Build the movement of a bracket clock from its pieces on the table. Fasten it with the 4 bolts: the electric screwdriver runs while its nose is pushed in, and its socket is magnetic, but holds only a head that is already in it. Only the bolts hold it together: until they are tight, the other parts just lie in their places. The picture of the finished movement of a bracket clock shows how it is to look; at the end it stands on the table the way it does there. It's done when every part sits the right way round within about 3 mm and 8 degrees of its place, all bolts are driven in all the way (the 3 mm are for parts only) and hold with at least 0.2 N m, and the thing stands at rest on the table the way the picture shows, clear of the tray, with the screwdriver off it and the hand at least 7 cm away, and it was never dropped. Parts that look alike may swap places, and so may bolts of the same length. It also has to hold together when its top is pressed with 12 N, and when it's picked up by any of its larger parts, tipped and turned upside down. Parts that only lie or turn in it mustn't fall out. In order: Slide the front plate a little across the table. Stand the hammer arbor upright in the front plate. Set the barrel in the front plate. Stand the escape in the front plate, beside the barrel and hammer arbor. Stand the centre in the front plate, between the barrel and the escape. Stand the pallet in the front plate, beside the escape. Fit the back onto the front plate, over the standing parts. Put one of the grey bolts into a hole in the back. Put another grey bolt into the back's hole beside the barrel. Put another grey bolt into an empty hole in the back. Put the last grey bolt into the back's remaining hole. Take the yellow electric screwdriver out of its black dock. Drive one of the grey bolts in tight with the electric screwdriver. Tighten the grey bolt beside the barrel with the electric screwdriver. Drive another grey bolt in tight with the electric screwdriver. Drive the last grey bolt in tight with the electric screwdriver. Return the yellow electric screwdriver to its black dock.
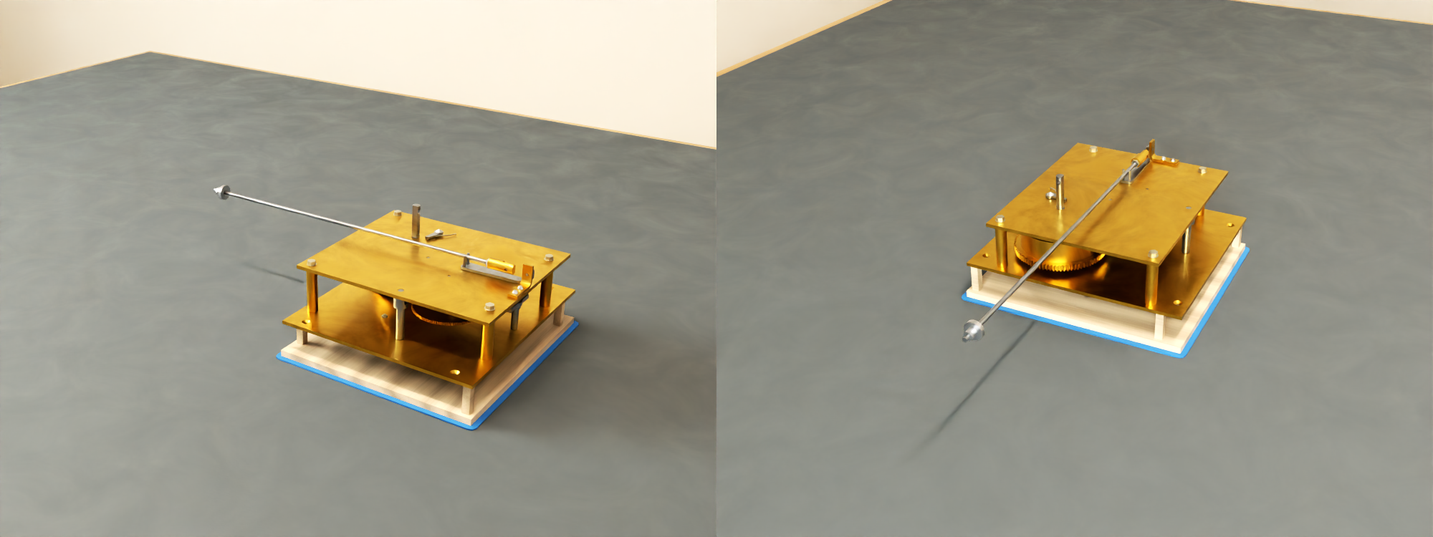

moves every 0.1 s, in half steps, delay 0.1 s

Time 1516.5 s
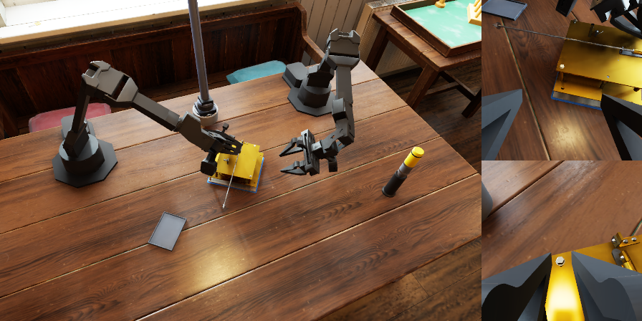C552 R510731456533569564588502453015 L549711417425566498496499600059

hold
hold
hold
hold
hold
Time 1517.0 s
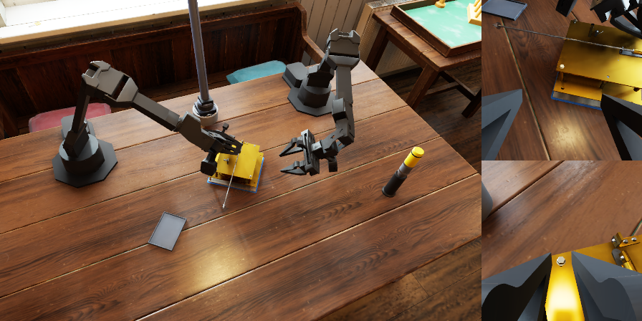C552 R510731456533569564588502453015 L549711417425566498496499600059

hold
hold
hold
hold
hold
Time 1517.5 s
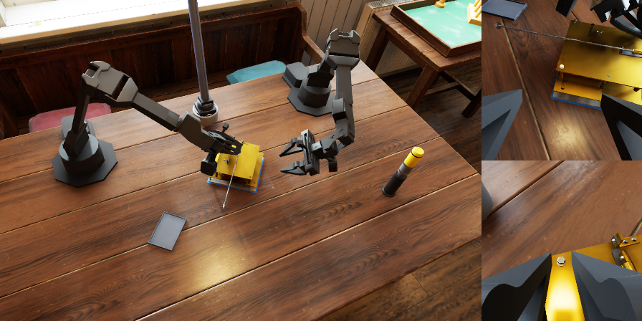C552 R510731456533569564588502452015 L549711417425566498496499600059

hold
hold
hold
hold
hold
hold
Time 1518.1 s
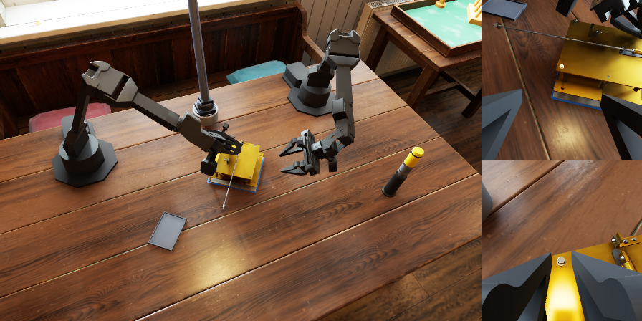C552 R510731456533569564588502452015 L549711417425566498496499600059

hold
hold
hold
hold
hold
hold
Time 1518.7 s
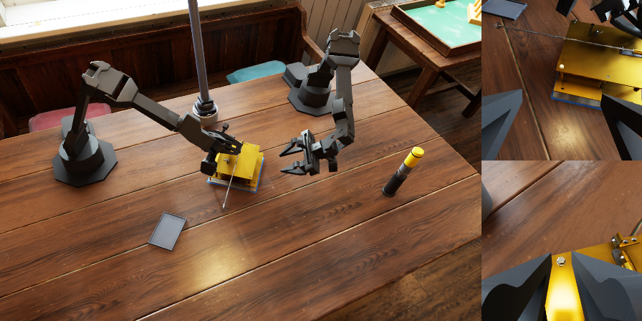C552 R510731456533569564588502452015 L549711417425566498496499600059

hold
hold
hold
hold
hold
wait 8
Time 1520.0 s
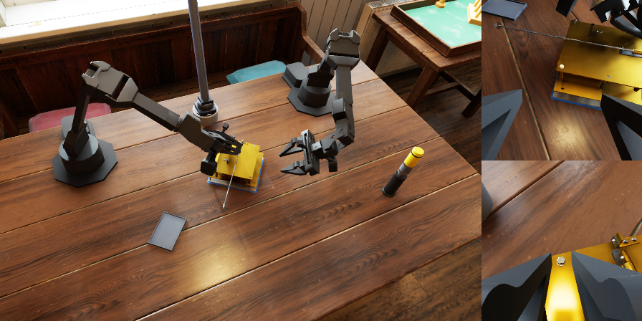C552 R510731456533569564588502452015 L549711417425566498496499600059

hold
hold
hold
hold
hold
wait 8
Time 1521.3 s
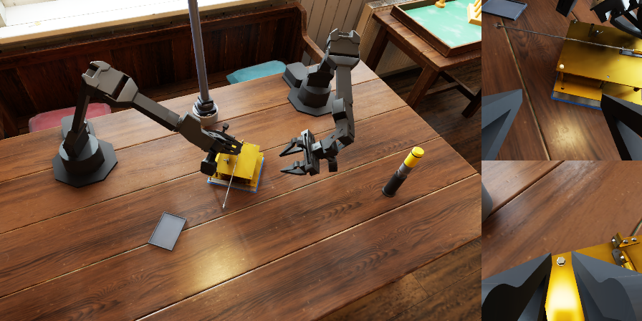C552 R510731456533569564588502452015 L549711417425566498496499600059

hold
hold
hold
hold
hold
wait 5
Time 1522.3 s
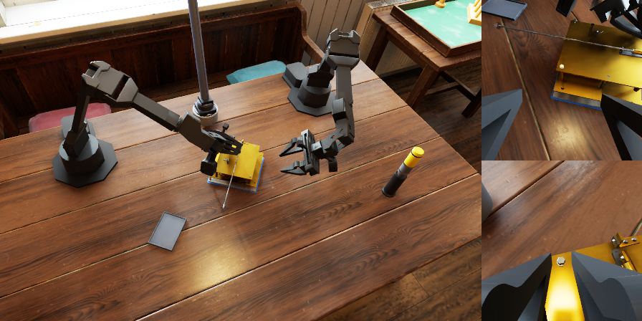C552 R510731456533569564588502452015 L549711417425566498496499600059

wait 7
R502478494 L509470496494496500500
R499440487498500493500 L535452493492486500500
R498404472499502489500 L563432489488474499500
R497372453500506485500 L592410485486460498500
R493372429504512485540 L609404481484452498500
R488404405510522488540 L616408485486448498500
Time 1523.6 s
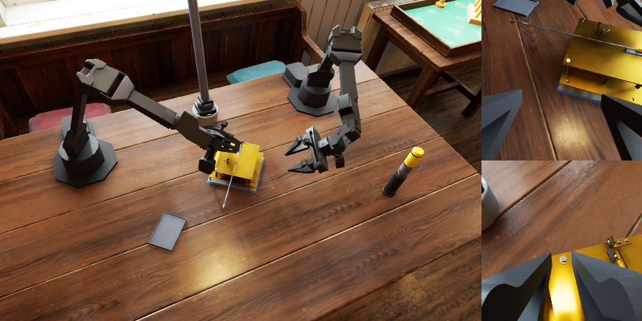C552 R508725453534569564588502452015 L556708415427567489486500599059

R482440387513532489540 L621416491487448496500
R476466379515538490500 L621424499488446497500
R473478384516538488500 L621430505490446497500
R477478398512534487500 L620436509492444500500
R481476413510530488500 L622442516492444500500
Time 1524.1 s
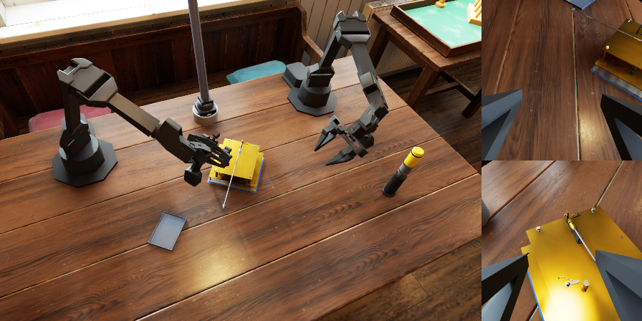C552 R504717433548562562577504436055 L580697413437568462452504588059

R484472433507526490500 L625444521492444500500
R487472451505520491500 L626446526492444500500
L625448529489442501500
R499476487 L623448535489442501500
R503478497500502494500 L621448541489442501500
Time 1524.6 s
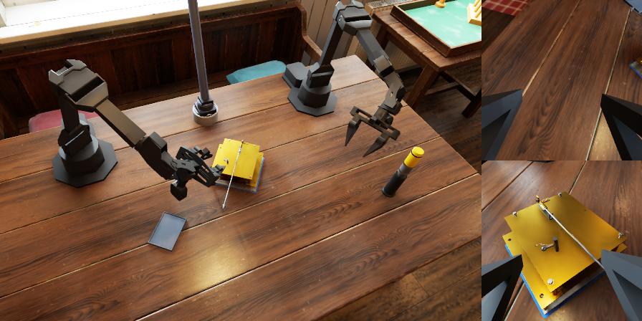C552 R501717420559557557566506425059 L602691416453567443425504566059

R504480501499500496500 L620448547489442501500
L620452553489442501500
L619458557489442501500
L618468561491442504500
L615480564491442504500
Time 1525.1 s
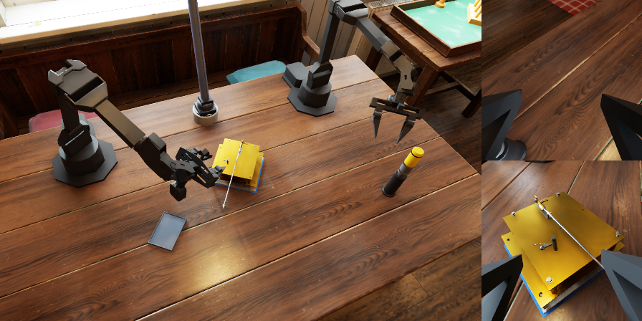C552 R500717419560557557565507425059 L629686425481564426404503527059

L612494567493444504500
L598510551495450505500
L576528518496462505500
L550534485497476503500
L526532466496488501500
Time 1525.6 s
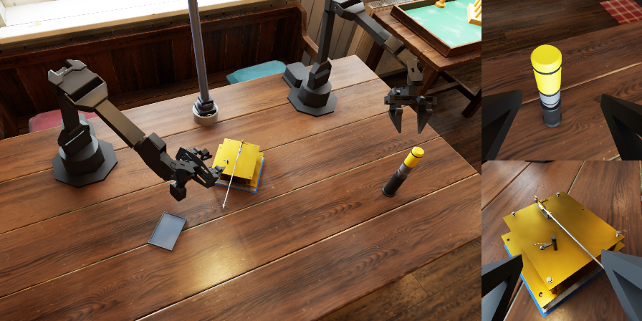C552 R500717419560557557565507425059 L650688436506562422400498491059

L512520464496496499500
L503504474
hold
L502484494
L501480498
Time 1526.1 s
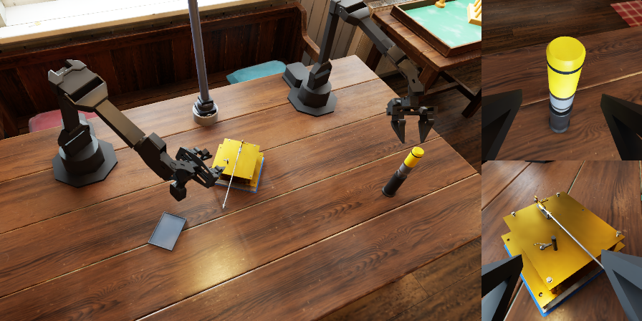C552 R500717419560557557565507425059 L653694431509563423401497486059

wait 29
L502484494
L503498476
L507514454
L508530436
L505534431494500498500
L505530437
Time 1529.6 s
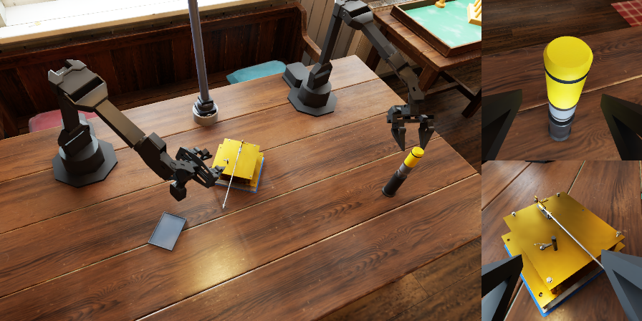C552 R500717419560557557565507425059 L654699425509563423401497486059

L506522450
L505506466
hold
L503482488
L504476495
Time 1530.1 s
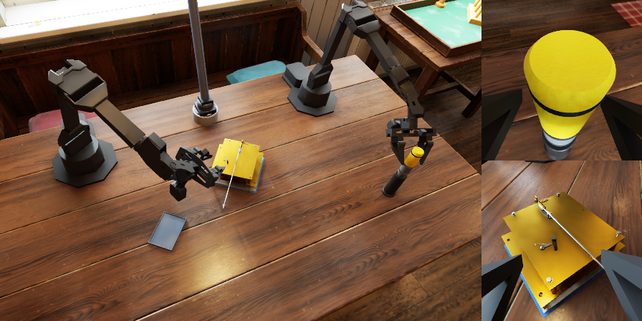C552 R500717419560557557565507425059 L654706419509562422401497486059

hold
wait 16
L502478494497498497460
L502478494497498497460
L502476494495500496460
L502476494495500496460
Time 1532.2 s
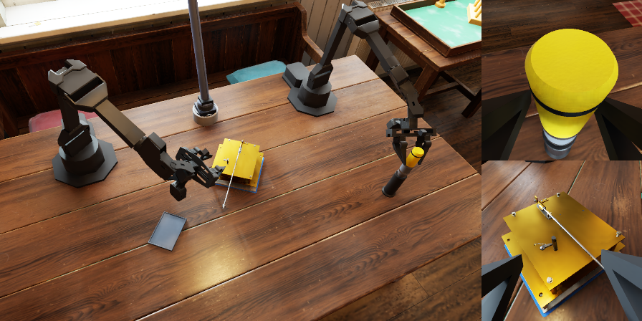C552 R500717419560557557565507425059 L654706419509563423401497485041

L504474495495500496463
L504476495
hold
hold
hold
hold
hold
hold
hold
hold
hold
hold
hold
hold
hold
hold
hold
hold
hold
hold
hold
hold
hold
hold
hold
hold
hold
R504482499
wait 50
L505460497493500496500
L505420497489500495500
L505376497486500492500
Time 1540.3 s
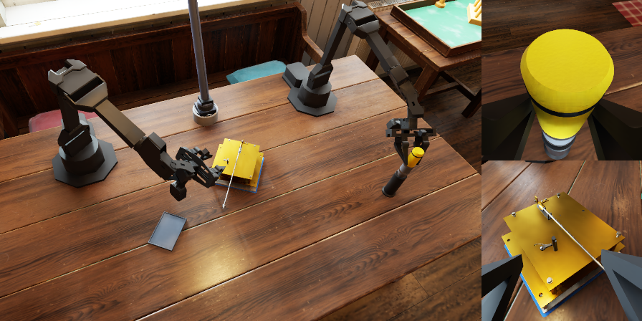C552 R501717419560557557565506425059 L654706419509563423401497486033

L505334497
L501306498484500491500
L494306500486502492500
L475326501490504493500
L439360495493508494500
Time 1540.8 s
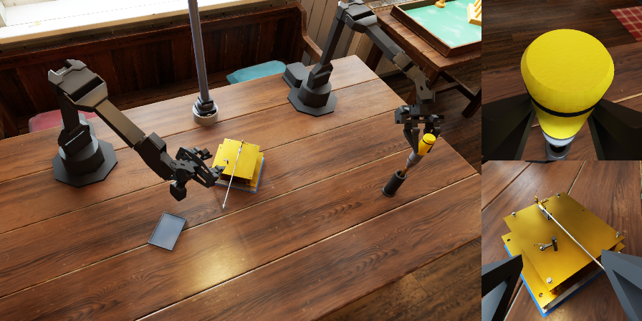C552 R501717419560557557565506425059 L654687418509561422401495486033

L399398490495512495500
L370434484497516495500
L356456486497516495500
L360466493499514498500
L365470499499514498500
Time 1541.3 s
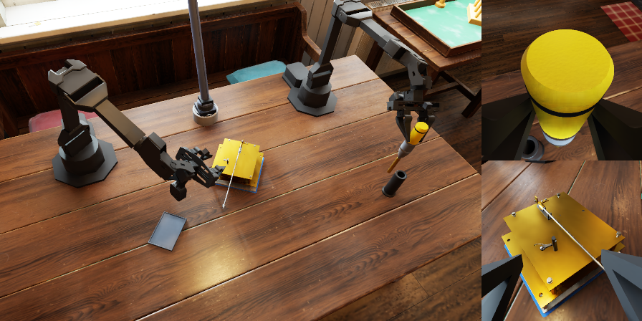C552 R501717419560557557565506425059 L637676415503564423400495492033

L366466503497514497500
L365464507495514496500
L363464513492514498500
L364464517492514498500
L368462525492516498500
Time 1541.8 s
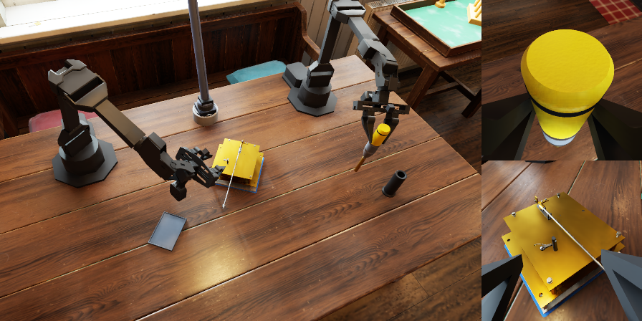C552 R501717419560557557565506425059 L610678414496568427400494501033

L373460530490516497500
L373462537490516497500
L373464538490514499500
L371462544488516499500
L372460549487516501500
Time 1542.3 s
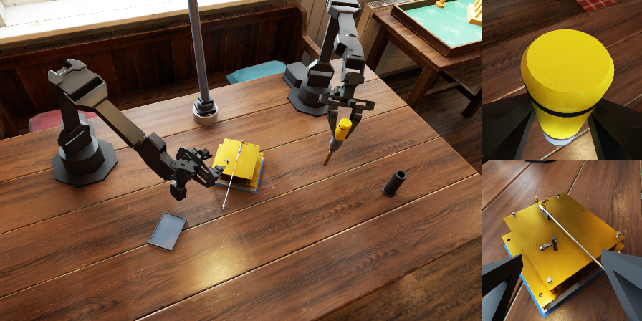C552 R501717419560557557565506425059 L584678419489569429401495510033

L374458554485518502500
L378458557485518502500
L381458562484518504500
L385458567484518504500
L388456572484518506500
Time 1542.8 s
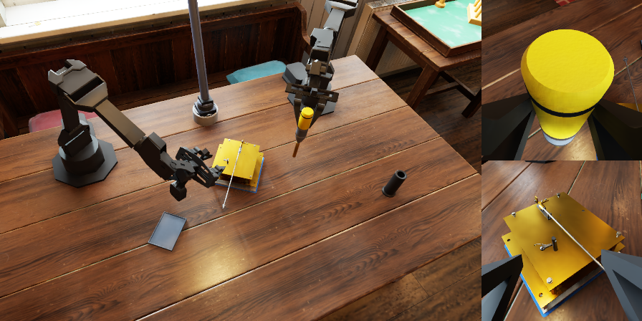C552 R501717419560557557565506425059 L558678428481568429402495521033

L393456578483520508500
L402456582483520510500
L412462581483520510500
L427474573485516510500
L444492559487514509500
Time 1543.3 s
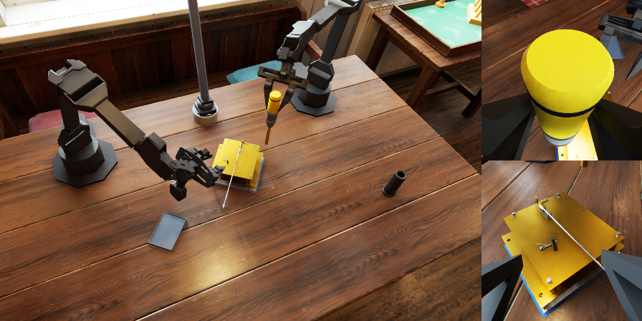C552 R501717419560557557565506425059 L536676443470563429406493533033

L463514535491510504500
L480520517493506502500
L493510504
L498494499
L498478499
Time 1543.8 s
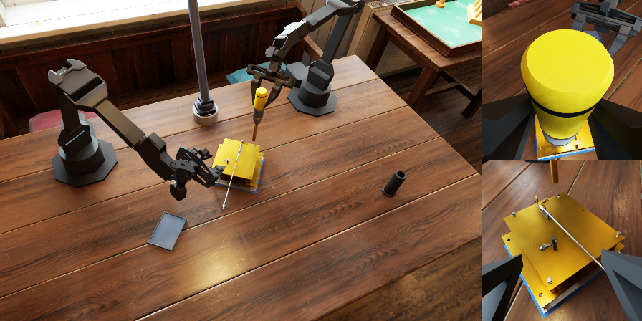C552 R501717419560557557565506425059 L528682450465561429408493539033

L500470500493500504500
hold
hold
hold
L498470501495502505500
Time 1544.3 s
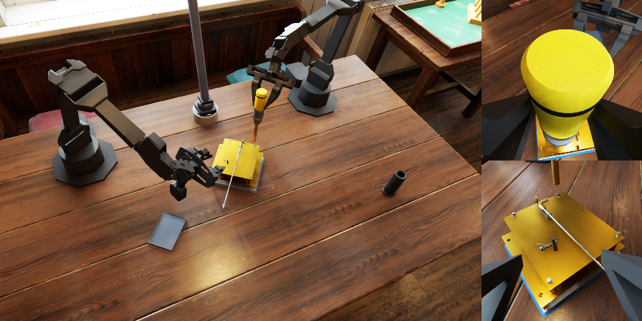C552 R501717419560557557565506425059 L528682450466561429408493538033

hold
hold
hold
hold
hold
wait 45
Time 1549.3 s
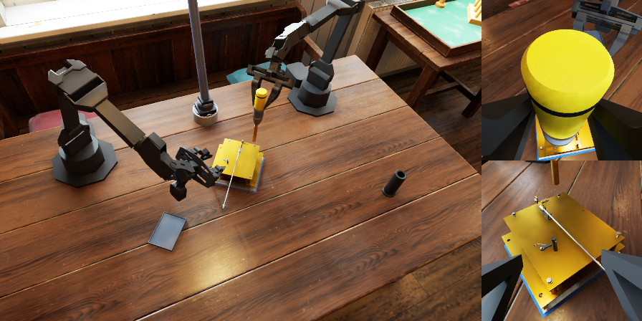C552 R501717419560557557566506425059 L528682450465561429408493539033

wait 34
L500474500
L501486498
L502500499496500505500
L505508497497500503500
L507506496
L505498495
hold
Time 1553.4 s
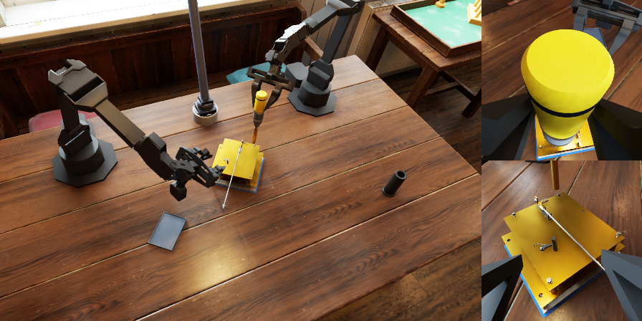C552 R501717419560557557566506425059 L529685450465562429408492539033

L501480496495500505500
L501474498
hold
L501472498
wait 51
L499476496
L499486496497500503500
L498496493498500501500
L498502491500500500500
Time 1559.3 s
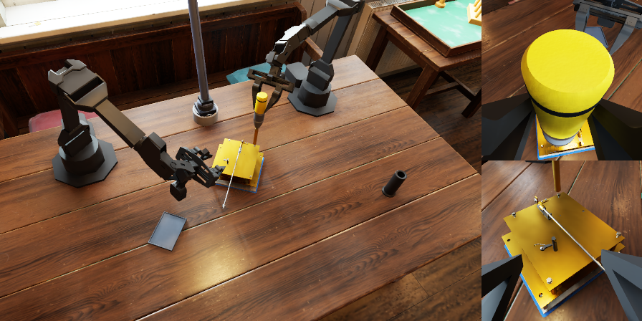C552 R501717419560557557566506425059 L529686450465562429408492538033

L498504491501500498500
L500498494
hold
hold
hold
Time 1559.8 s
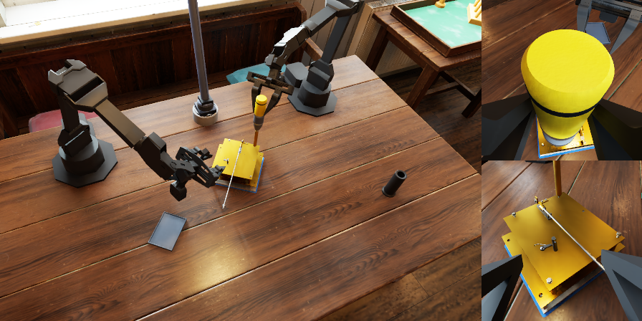C552 R501717419560557557566506425059 L529688450466563430408493538033

hold
hold
hold
hold
hold
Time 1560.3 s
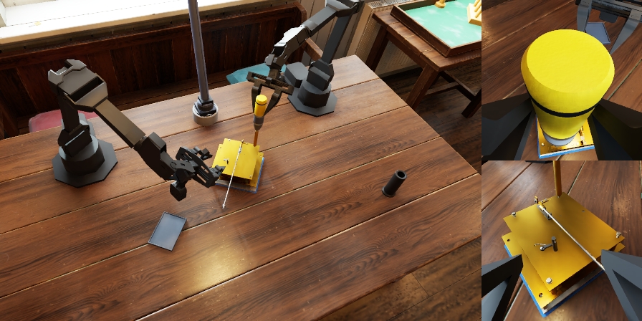C552 R501717419560557557566506425059 L529688450466563430408493538033

hold
hold
hold
hold
hold
hold
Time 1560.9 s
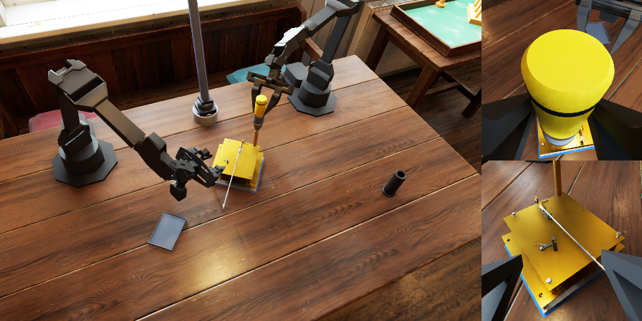C552 R501717419560557557566506425059 L529688450466563430408493538033

hold
hold
hold
hold
hold
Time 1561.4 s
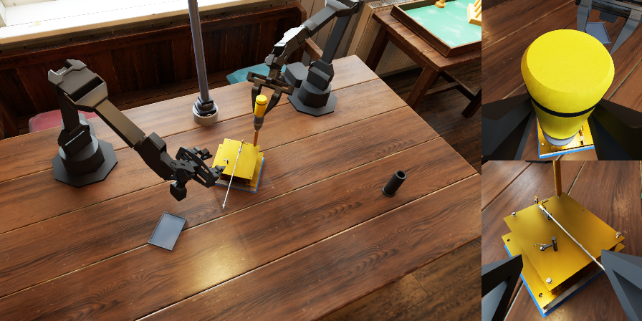C552 R501717419560557557566506425059 L529688450466563430408493538033

hold
hold
hold
hold
hold
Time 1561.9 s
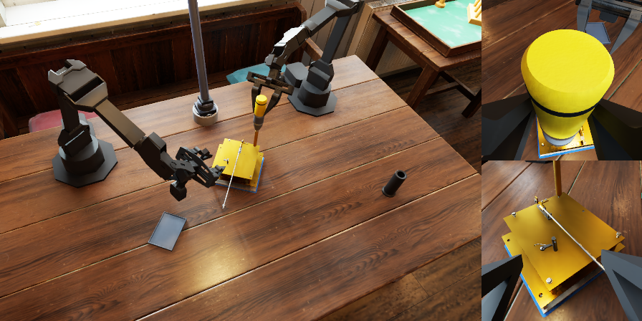C552 R501717419560557557566506425059 L529688450466563430408493538033

hold
hold
hold
hold
hold
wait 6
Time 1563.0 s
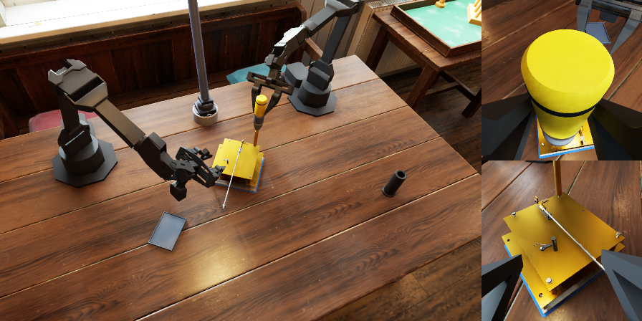C552 R501717419560557557566506425059 L529688450466563430408493538033

hold
hold
hold
hold
hold
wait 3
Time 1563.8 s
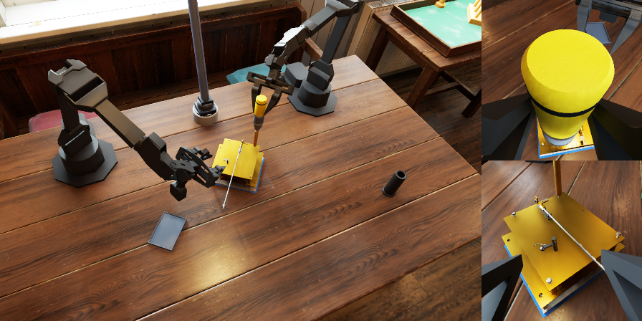C552 R501717419560557557566506425059 L529688450466563430408493538033

hold
hold
hold
hold
hold
hold
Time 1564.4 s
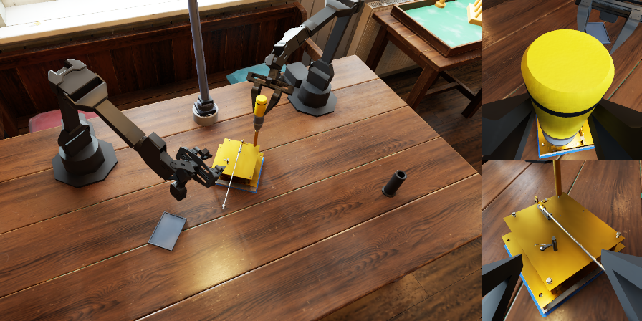C552 R501717419560557557566506425059 L529688450466563430408493538033

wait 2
L497490497
L497494497
L495498496500500500500
L495502496
L497506497502500501500
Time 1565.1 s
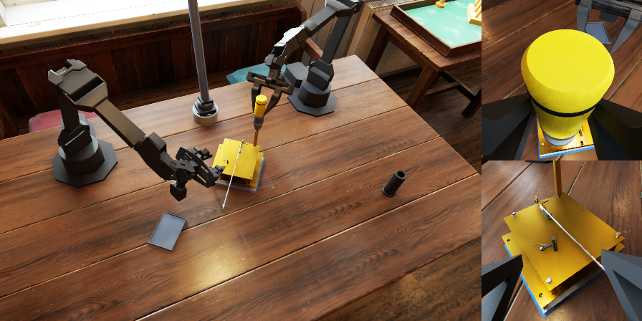C552 R501717419560557557566506425059 L529689450466563430408494538033

L496510499502500499500
L498514499
L500516500505500497500
L500520500505500497500
L500524500
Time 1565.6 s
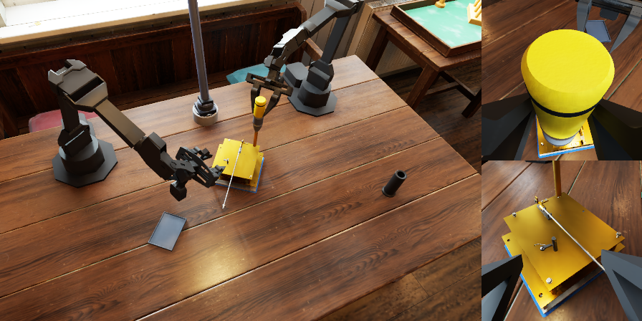C552 R501717419560557557566506425059 L529690449467564431408494538033

L502524501505498495500
hold
hold
hold
hold
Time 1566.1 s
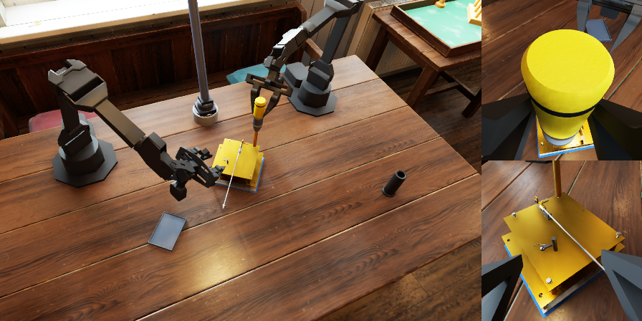C552 R501717419560557557566506425059 L529690449467564431408494538033

hold
hold
hold
L501520502
hold
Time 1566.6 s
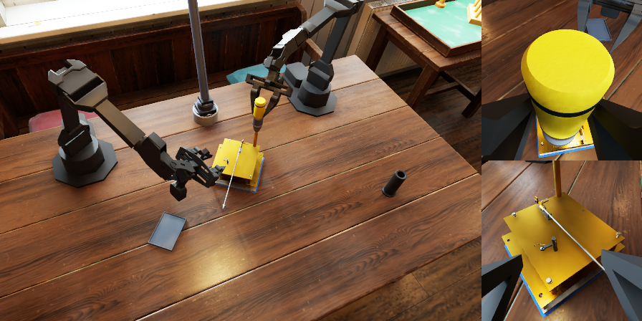C552 R501717419560557557566506425059 L529690449467564431408494538033

hold
hold
hold
L501518502505500497500
hold
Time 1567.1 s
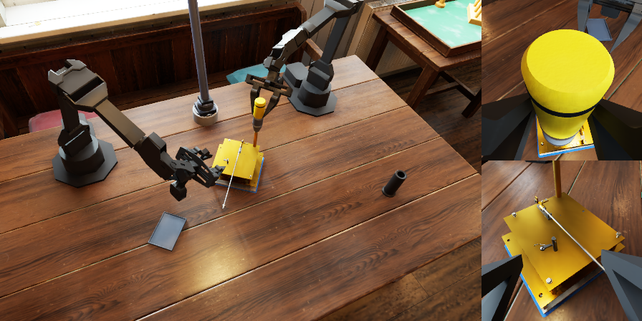C552 R501717419560557557566506425059 L528691449467564431408494538033

hold
hold
hold
hold
hold
